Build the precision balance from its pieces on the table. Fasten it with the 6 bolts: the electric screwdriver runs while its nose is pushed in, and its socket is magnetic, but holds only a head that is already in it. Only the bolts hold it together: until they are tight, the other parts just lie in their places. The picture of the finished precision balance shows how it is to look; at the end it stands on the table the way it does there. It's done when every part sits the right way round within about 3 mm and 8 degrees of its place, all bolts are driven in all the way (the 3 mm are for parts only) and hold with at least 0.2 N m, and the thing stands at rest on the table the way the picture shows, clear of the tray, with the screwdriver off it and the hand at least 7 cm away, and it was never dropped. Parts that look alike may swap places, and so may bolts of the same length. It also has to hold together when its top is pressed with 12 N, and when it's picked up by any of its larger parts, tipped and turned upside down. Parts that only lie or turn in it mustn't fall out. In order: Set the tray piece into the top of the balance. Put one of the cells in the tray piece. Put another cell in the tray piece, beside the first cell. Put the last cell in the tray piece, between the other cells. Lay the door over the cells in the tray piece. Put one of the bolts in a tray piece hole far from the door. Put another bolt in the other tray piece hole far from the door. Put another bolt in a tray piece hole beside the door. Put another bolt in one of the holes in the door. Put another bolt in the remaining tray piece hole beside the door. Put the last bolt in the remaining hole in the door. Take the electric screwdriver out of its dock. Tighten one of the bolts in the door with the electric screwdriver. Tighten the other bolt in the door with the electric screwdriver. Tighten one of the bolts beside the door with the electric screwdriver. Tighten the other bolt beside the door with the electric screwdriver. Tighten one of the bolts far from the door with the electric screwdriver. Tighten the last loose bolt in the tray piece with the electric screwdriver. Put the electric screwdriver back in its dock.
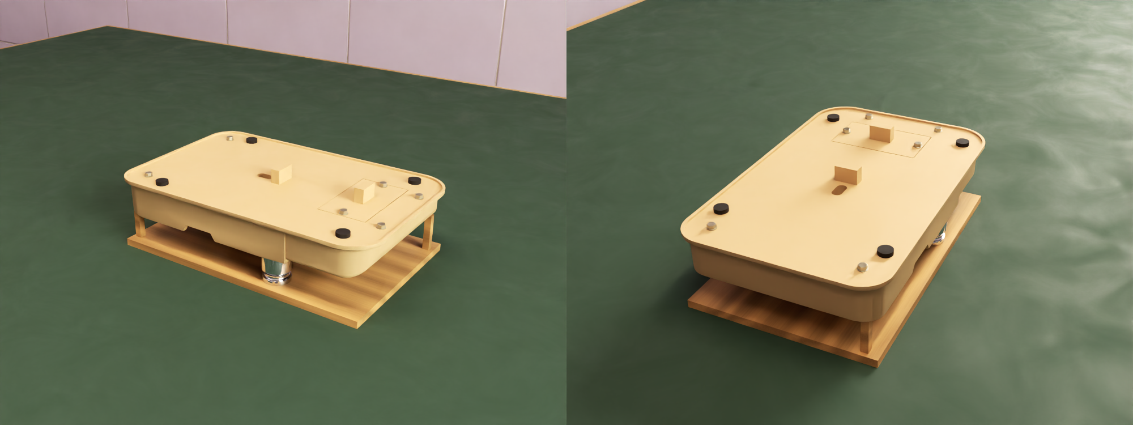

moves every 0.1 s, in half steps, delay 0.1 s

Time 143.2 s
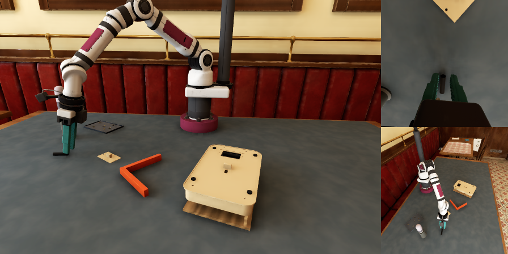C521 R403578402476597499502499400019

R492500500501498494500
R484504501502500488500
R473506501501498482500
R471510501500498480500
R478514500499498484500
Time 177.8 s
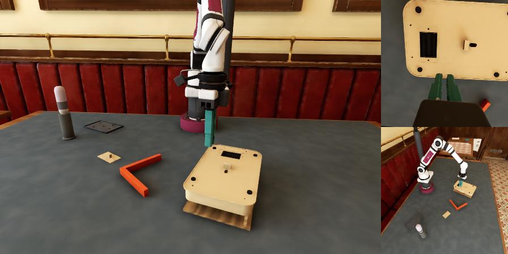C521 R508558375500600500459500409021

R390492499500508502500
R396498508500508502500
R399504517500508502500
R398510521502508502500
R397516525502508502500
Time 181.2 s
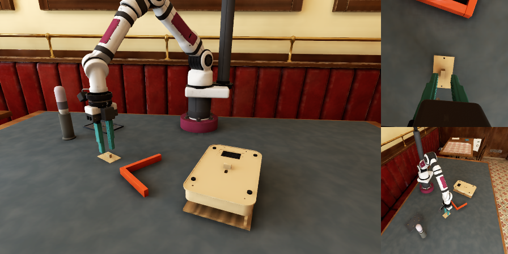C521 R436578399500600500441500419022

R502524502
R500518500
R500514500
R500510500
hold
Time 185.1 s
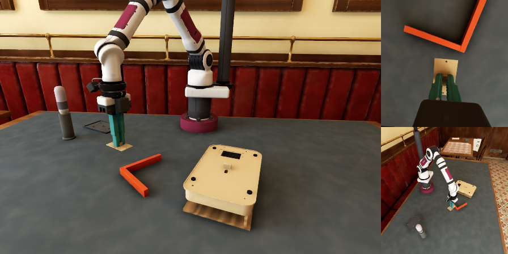C521 R453565387499600500446500416007

R592476455498492498500
R597482464498492498500
R601484471500494498500
R603486475500494498500
R602486479498492498500
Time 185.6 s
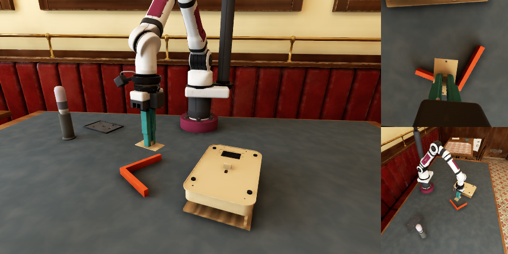C521 R479560377498600500452500412007

R601486485498492498500
R604486490500492498500
R609486497501492496500
R609492503501492496500
R606500508500492498500
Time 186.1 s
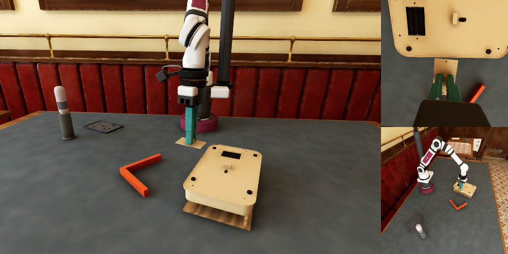C521 R507556374499600500458499409007

R597514513500492498500
R582532516500494498500
R556542515500496498500
R529538510
R514526503
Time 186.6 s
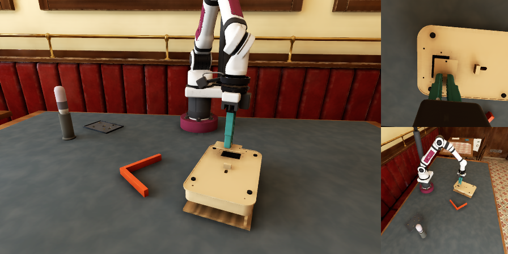C521 R528563378498600500464500407007

hold
hold
R498500500
hold
hold
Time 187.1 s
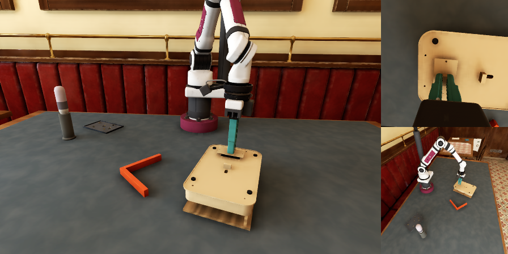C521 R529565378499600500464500407007

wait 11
R502502500
R502504500498500500500
R502506500496500499500
R502506498494500499500
R502506498
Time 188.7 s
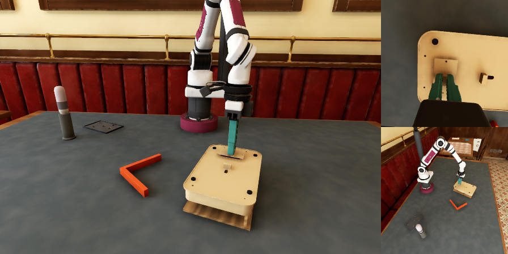C521 R529566378499600498464497407007

R500506500
hold
R500504500498500500500
hold
R500502502
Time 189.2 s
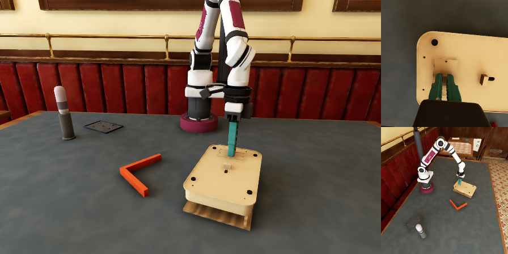C521 R529567377500600496464496407007

R499502506
R498502508
R497502506502500500500
R498504502504500501500
R500504502504500501500
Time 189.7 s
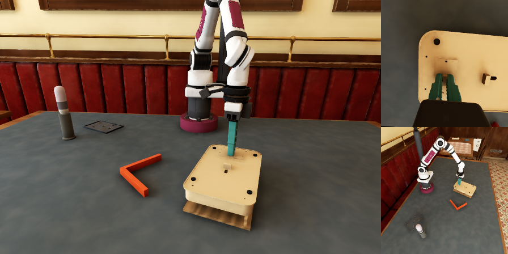C521 R529567378500600497464497407007

R500504500504500501500
R500504500504500501500
R500504498
hold
R500504498500500500500
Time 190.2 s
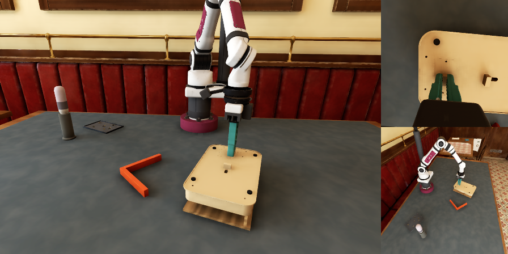C521 R529567378499600500464500407007

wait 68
R500502498500500500515
R500502498500500500511
hold
hold
R500498502
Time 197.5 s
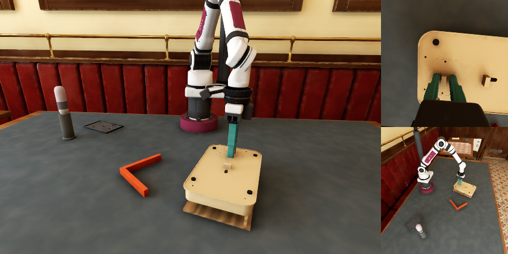C521 R529567378499600500464500407017

R502486500
R496470497500502500500
R481462494500506500500
R459462492500512500500
R431470487502522500500
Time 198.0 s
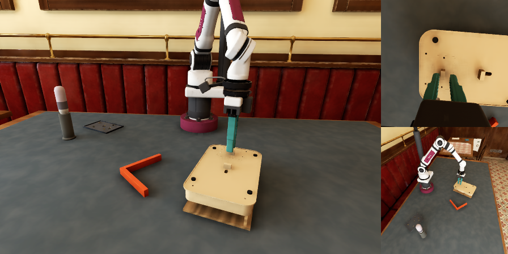C521 R526561377500600500461500408018

R409480484502528500495
R396484490500532502500
R391486495500532502500
R390486501500532502500
R387488504500532502500
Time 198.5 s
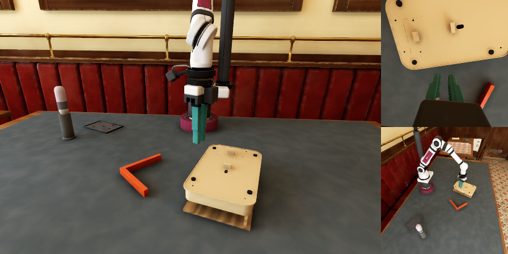C521 R501556375501600500438501422013

R386490508500532502500
R389492515502532502500
R393494526502532502500
R393496536499532504500
R396496543499532504500
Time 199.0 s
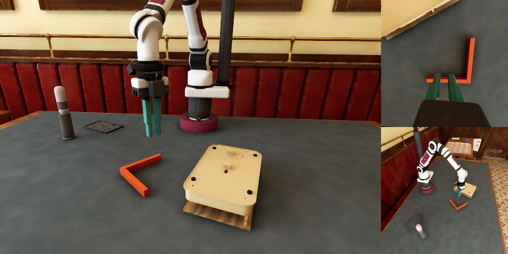C521 R471553379501600500417501444013

R399496546502532502500
R403498550502530502500
R406500555502530502500
R407502561502532502500
R409504568502532502500
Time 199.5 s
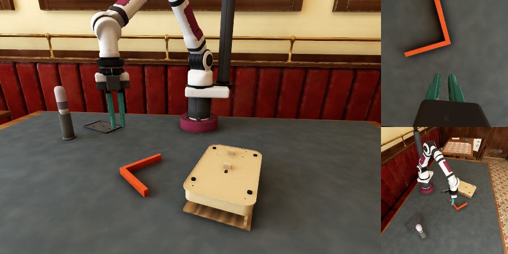C521 R445552393501600500405501470013

R413506571502530502500
R418506574502530502500
R427506582502530502500
R431506591502530502500
R433510595502530502500
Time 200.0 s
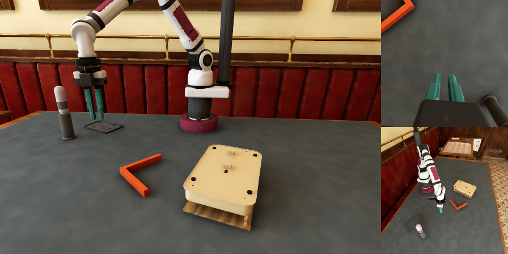C521 R423554413501600499400501498013

R437512596502530502500
R443512595502530502500
R448514598502530502500
R454514601502530500500
R462514601504530501500
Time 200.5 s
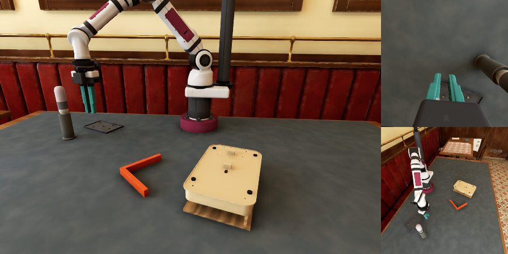C521 R408557439500600499403501526013

R471516596504528501500
R477516585502524500500
R484510560502516502500
R491506537502510502500
R497502518
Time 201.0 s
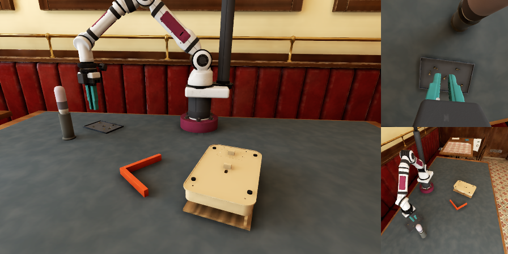C521 R401560460500600499411500546013

hold
hold
hold
hold
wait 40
R505504497500502500500
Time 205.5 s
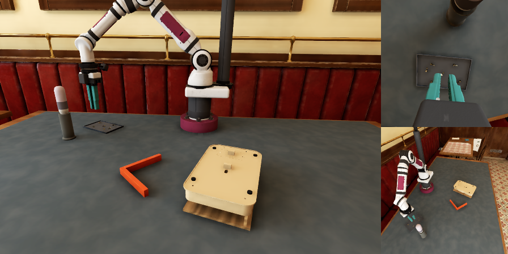C521 R401560461500600500412500547013

R513508494500506500500
R526518493500510500500
R540534492500516500500
R545546490500516500500
R539550489500514498500
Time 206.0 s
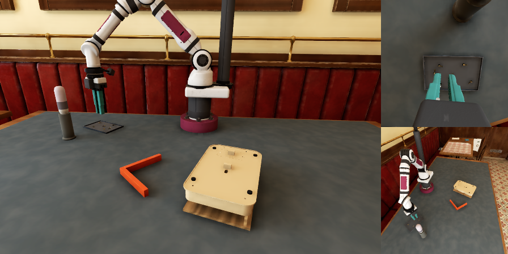C521 R409567459499600500417500556013

R526544491500510498500
R513534494
R504520499
hold
hold
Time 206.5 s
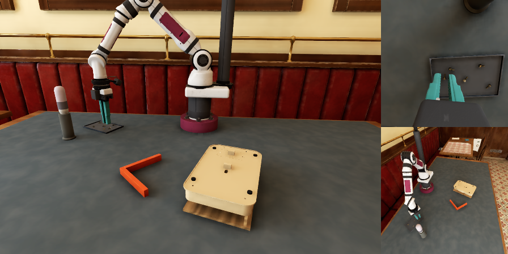C521 R413575458500600500420500559013

R500500500
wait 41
R500500500500502500500
R503506505500504500500
R508512510500506500500
R511520514500508500500
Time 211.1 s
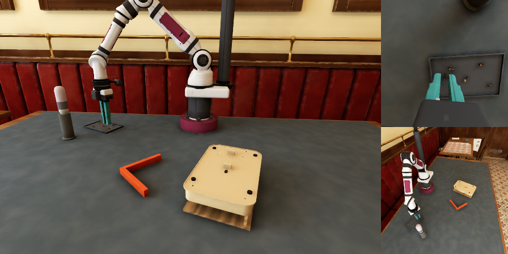C521 R413576459500600500421500562013

R513528517500510500500
R510528512500508500500
R505522505
R502512500
R500504500
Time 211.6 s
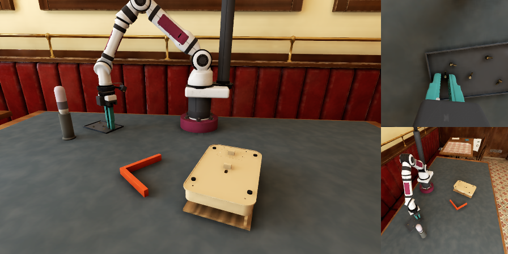C521 R415582462500600500425500566013

R500502500500500500487
hold
hold
hold
hold
R500502500500500500500
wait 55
R500496500
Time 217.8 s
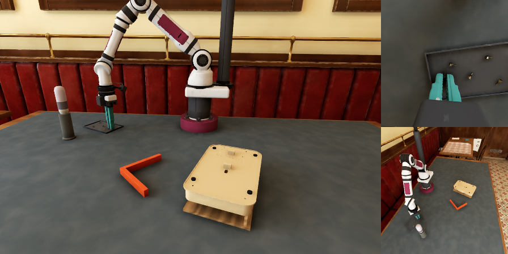C521 R415582462500600500425500566006

R500484500
R500466492500502500500
R498452479498506498500
R499452455495512493500
R504462425492520490500
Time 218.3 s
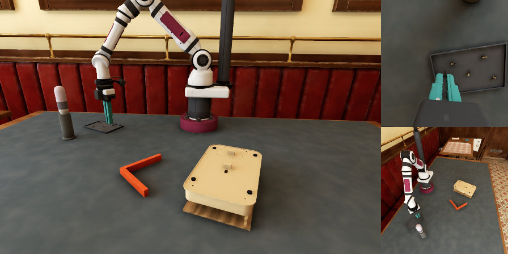C521 R415573457502600499428502569006

R512472405490524488500
R520476396489524486500
R527478395489524484500
R530478398489524484500
R532478398489522484500
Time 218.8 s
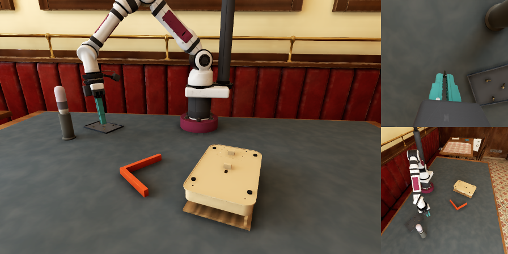C521 R421566430513599490446515583006

R534478399489522482500
R540480398490522480500
R547480395492520480500
R550482398494520478500
R550486402494518478500
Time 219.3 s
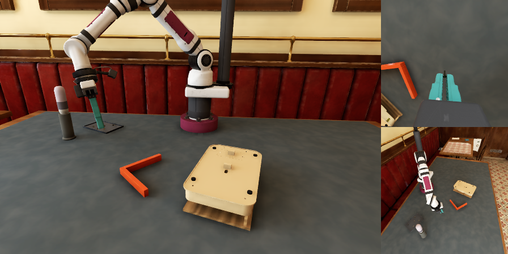C521 R432560403527594481467528590006

R553488404494518478500
R561490408494518476500
R566490413496516477500
R569488418497514475500
R571488420497514475500
